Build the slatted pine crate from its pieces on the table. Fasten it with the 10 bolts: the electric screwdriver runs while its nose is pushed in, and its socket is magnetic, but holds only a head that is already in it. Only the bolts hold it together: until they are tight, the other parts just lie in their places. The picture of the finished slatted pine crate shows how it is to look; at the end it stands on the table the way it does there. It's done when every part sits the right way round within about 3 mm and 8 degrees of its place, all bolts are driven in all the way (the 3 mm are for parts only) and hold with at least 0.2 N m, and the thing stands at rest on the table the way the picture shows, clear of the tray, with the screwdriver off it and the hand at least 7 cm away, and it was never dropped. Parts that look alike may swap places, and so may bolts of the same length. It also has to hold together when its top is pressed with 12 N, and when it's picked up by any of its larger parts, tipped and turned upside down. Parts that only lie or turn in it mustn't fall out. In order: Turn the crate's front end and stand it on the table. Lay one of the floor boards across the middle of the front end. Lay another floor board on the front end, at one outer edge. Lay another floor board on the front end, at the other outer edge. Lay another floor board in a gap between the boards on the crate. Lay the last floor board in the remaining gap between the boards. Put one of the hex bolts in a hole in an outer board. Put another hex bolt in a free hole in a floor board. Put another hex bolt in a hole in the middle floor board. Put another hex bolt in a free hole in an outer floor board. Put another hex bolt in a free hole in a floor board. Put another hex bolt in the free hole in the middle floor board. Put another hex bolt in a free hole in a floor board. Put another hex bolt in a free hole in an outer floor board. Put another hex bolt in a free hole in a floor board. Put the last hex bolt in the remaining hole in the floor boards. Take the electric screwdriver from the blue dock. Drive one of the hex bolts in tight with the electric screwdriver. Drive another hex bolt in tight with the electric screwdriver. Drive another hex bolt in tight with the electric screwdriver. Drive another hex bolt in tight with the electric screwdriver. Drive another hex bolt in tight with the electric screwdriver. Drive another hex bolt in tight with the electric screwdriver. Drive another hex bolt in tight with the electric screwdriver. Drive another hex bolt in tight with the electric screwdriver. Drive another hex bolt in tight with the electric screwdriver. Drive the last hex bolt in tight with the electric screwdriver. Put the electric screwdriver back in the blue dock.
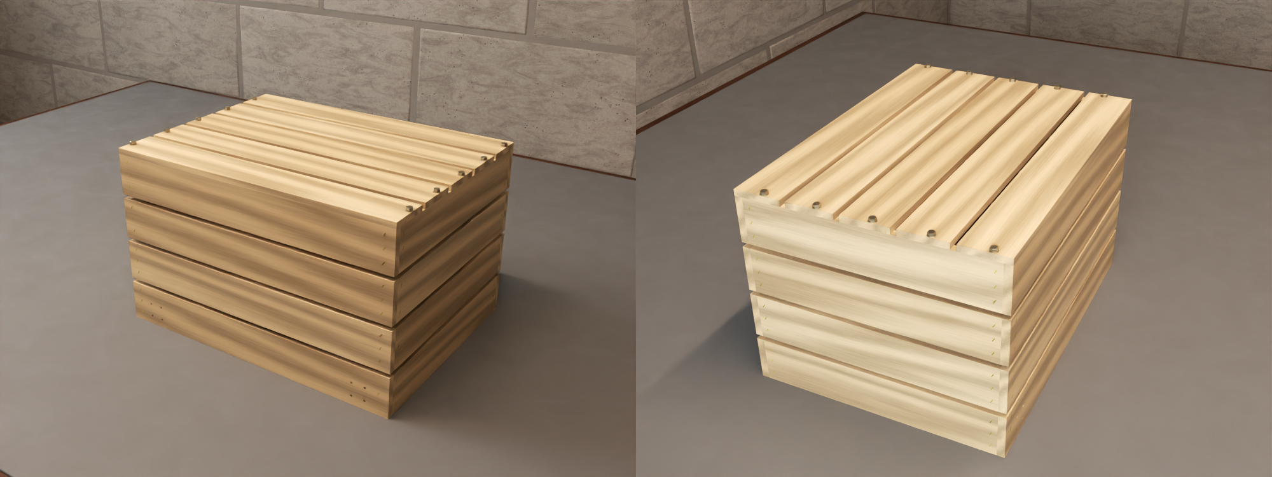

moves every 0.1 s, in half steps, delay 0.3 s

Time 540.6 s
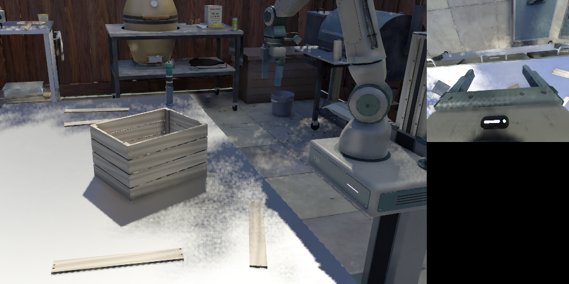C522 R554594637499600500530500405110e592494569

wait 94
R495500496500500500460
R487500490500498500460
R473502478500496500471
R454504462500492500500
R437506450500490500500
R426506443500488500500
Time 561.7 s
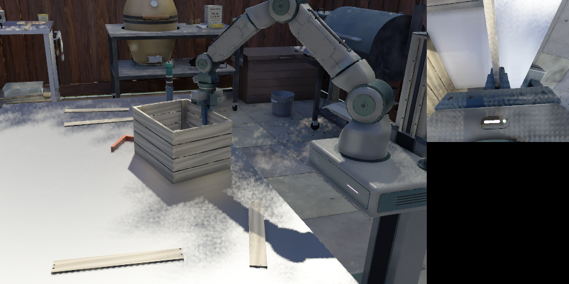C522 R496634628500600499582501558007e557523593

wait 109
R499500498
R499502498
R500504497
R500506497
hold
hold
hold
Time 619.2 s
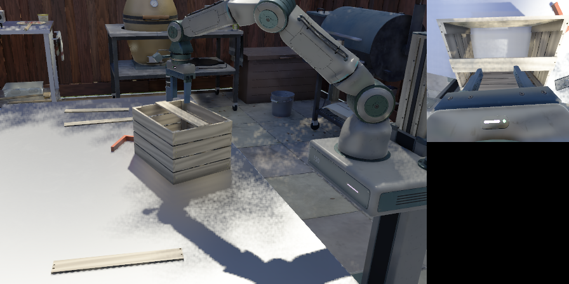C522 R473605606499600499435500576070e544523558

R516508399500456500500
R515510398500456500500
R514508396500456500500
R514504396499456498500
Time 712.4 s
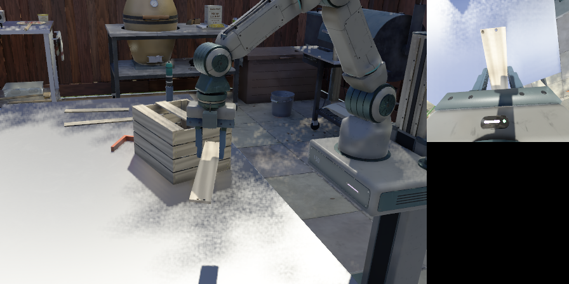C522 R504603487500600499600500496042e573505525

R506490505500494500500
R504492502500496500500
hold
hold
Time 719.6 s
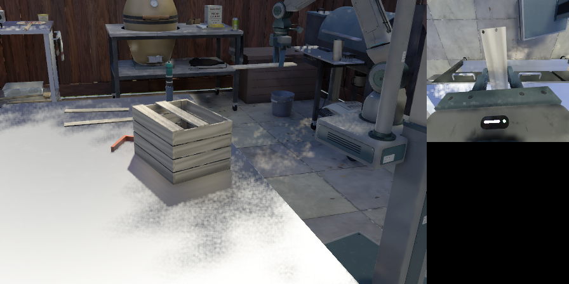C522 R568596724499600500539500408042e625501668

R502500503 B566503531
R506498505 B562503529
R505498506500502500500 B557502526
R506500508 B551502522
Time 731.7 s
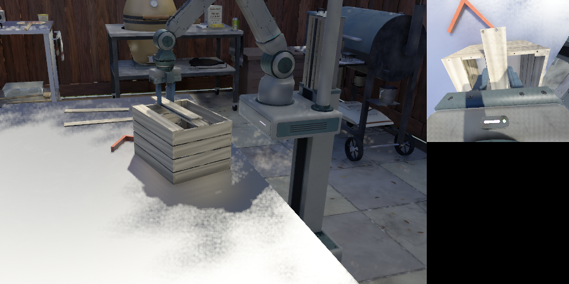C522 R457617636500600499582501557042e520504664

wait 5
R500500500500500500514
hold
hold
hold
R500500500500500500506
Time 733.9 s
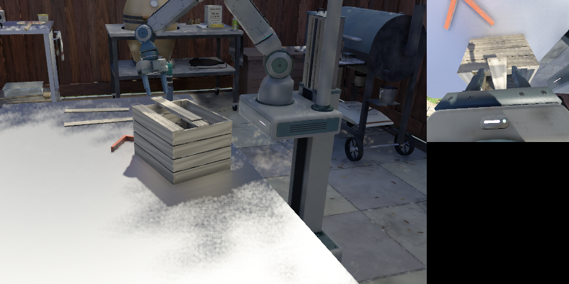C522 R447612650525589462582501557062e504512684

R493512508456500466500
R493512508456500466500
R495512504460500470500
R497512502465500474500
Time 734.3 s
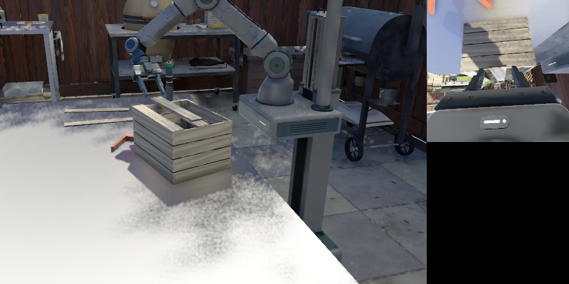C522 R444614654543563436582502557062e491527696

R498508501470500477500
R497506502475502481500
R497506502481502485500
R498504504484500489500
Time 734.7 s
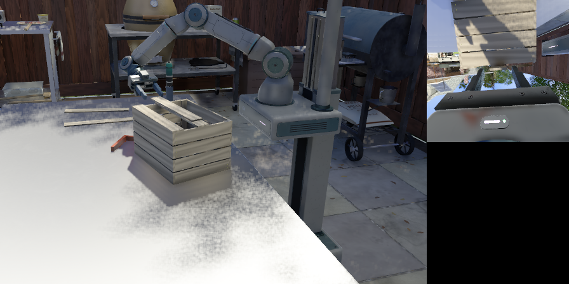C522 R443616655554531422582501557062e481546705

R498504501488500491500
R500502503490500493500
R501502502491500494500
R498502501494500495500
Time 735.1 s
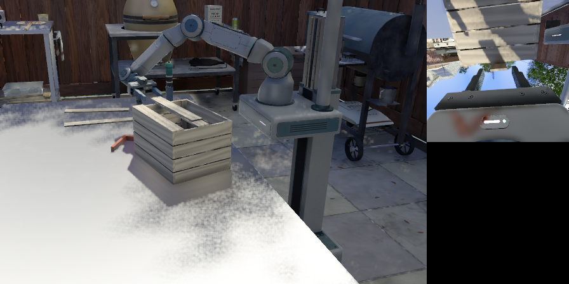C522 R442618656556512418583501556062e478557709

R498502501495500496500e498518511
R500500500495500496500
Re501512514
R500500500498500497500
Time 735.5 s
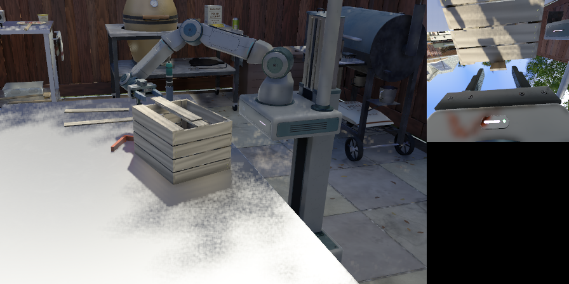C522 R442618657556504417583501556062e477561710

hold
hold
hold
hold
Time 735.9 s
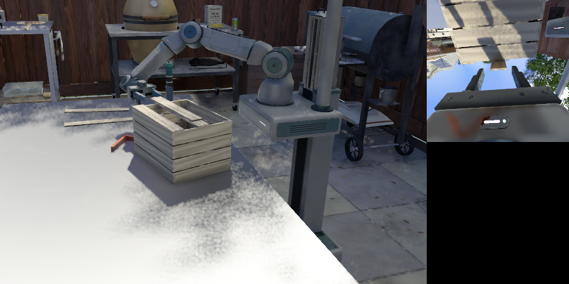C522 R442618657556500417583501556062e477564713

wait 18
R505500494
R512500483
R521502469
R528504461
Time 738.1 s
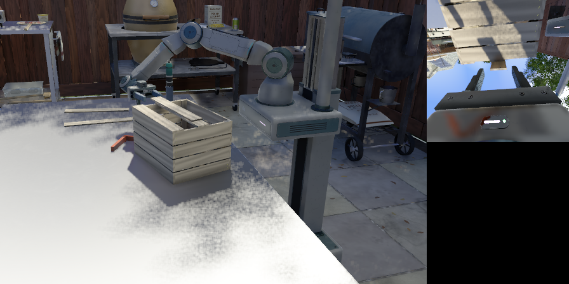C522 R442618657556500417583501556062e477564713

R527504467
R522502476
R513502485
R507502490
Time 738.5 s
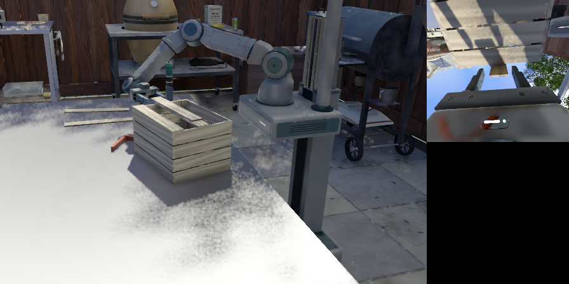C522 R446619650556499417583501556062e478561712

R505500494
hold
R502498499
R500500500499500498460
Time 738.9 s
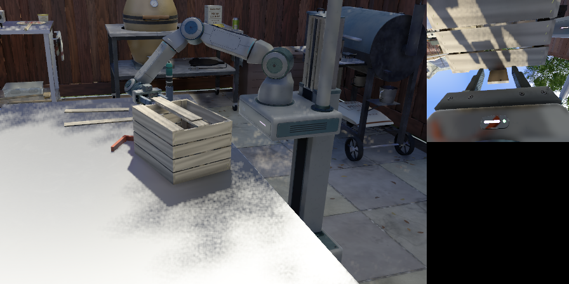C522 R449619647556500417583501556062e478559711

R500500500499500498460
R500500500500500500460
R500498500500500500490
R500500500500500500490
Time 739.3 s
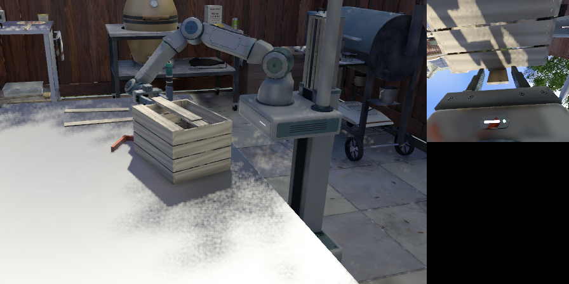C522 R449619646556499417583501556060e478559711

R500500500500500500490
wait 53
R500492500
R500480500
R500466500504500495500
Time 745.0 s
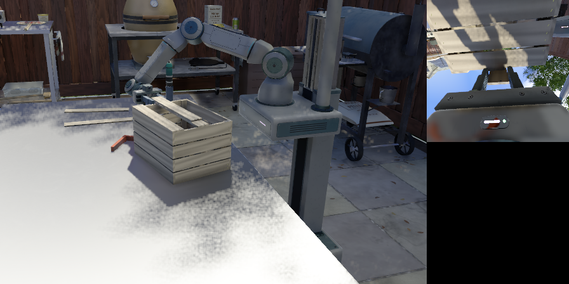C522 R449619646556499417583501556042e478559711

R499454498509500488500
R500458500516500478500
R501466502523500467500
R504476502528500458500e504474479
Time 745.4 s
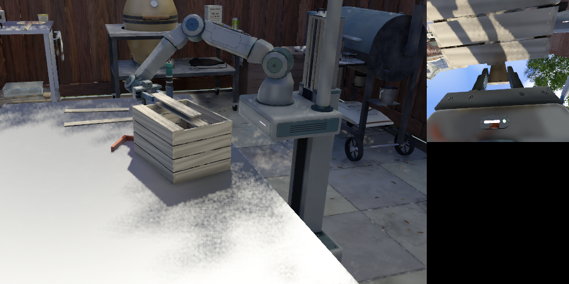C522 R449614646556499417583497556042e479556711

R508482501532498456500
R513488500532498453500
R518494504534500452500
R521498504535500453500
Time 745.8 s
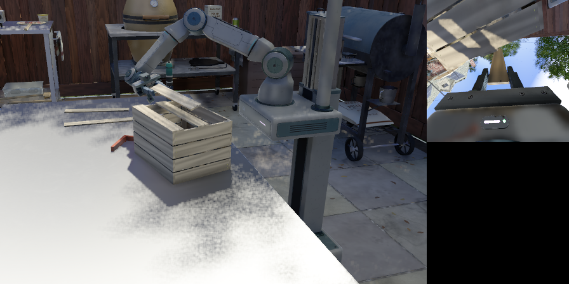C522 R450607647556499417578466553042e481549708

R522500503533500455500
R521500504533500455500
R521500504533500455500e506488505
R521500504533498455500
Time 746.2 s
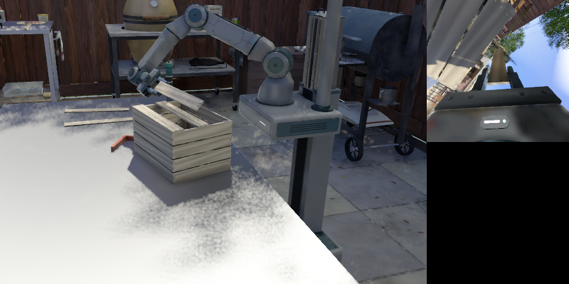C522 R454606647556499417559430540042e482545705

R519500505533498455500
R520500503535500453500
R520500503534500452500
R518498504532500453500e506490505
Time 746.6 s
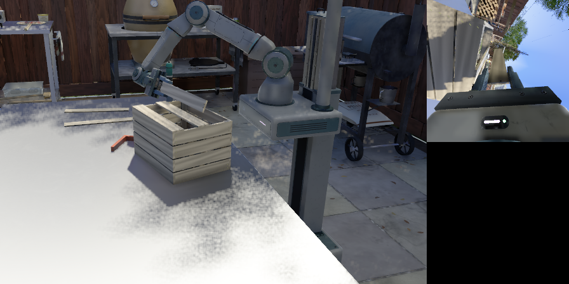C522 R458606648556499417529407520042e483542704

R516498505533500455500
R518500507535500453500
R518500501535500453500
R517500502533500455500
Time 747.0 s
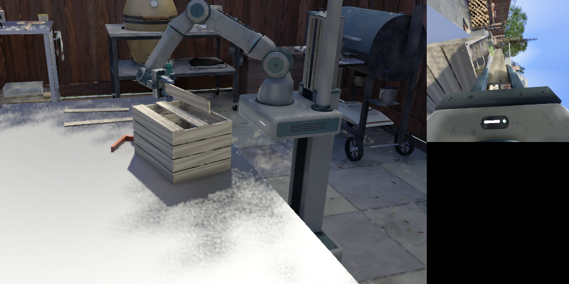C522 R462606648556499417494400496042e484539702

R516500505533498455500e506494508
R515500503532498453500
R515500503534500452500
R516500501535500453500
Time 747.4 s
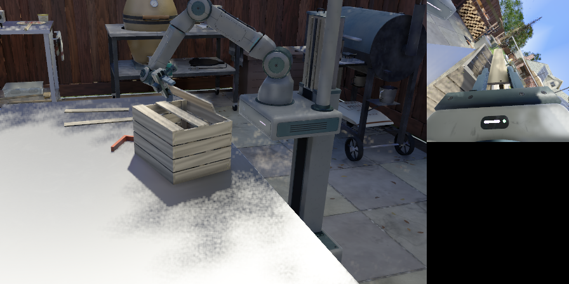C522 R466606649556500417460413473042e485536700

R517500502533500455500
R518502504533500455500e504492499
R517504502533500455500e506494511
R515504503530500460500
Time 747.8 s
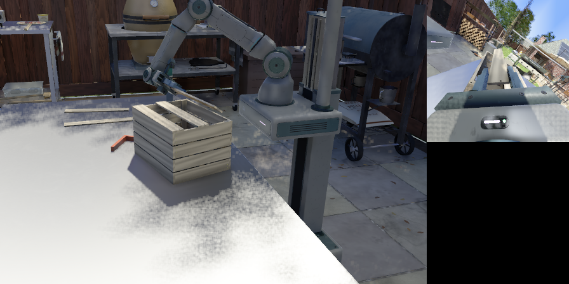C522 R469606650556500417433441454042e486534699

R512506503526500465500
R510508503521500471500
R508512504515500476500
R505516504512500483500
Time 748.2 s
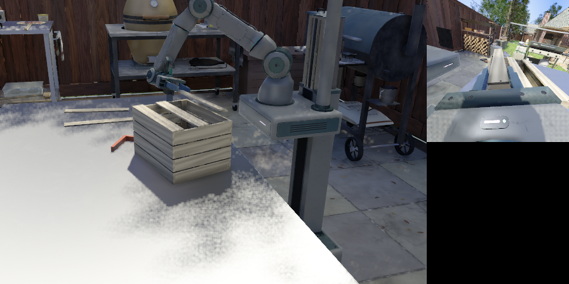C522 R473607650556500417420477445042e487533699

R503520500509500488500
R503518498505500494500
R502514499
R500508500
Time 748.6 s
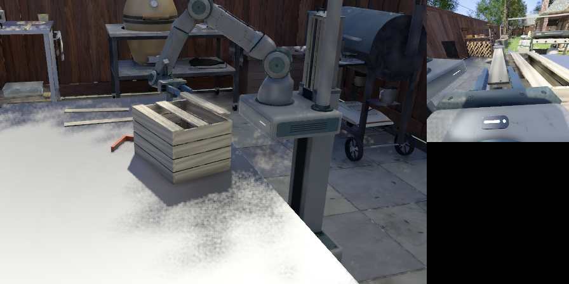C522 R474610651556500417417497444042e486534697

R500506500
hold
hold
hold
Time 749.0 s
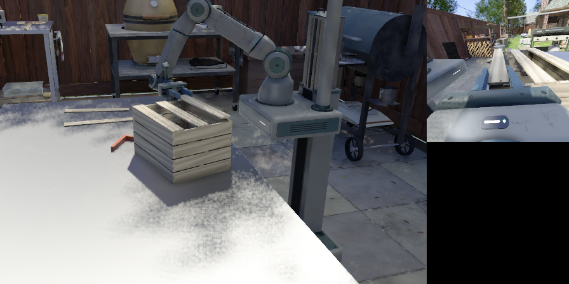C522 R474613651556501417417499444042e485536697

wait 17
R501498502499498498500
R501498502499496498500
R501502502
R501504502499498498500
hold
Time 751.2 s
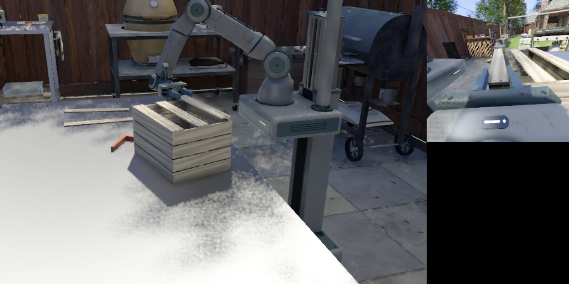C522 R475613651557500418418499443042e484537697

R500502503
hold
R500500500
hold
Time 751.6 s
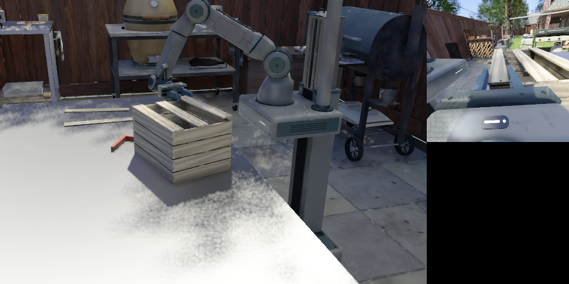C522 R475614651558499419419500442042e484538697

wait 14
R502500499
R500500497
R500500497
R502500499501500502500
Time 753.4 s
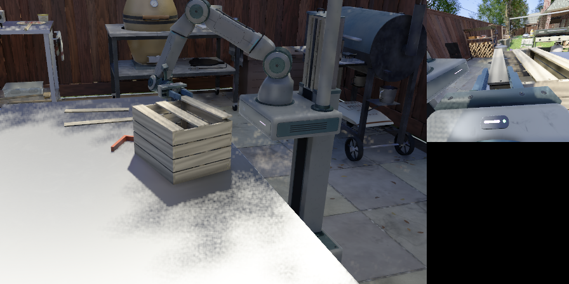C522 R475614651558499419419499442042e484538697

hold
R500500500
hold
hold
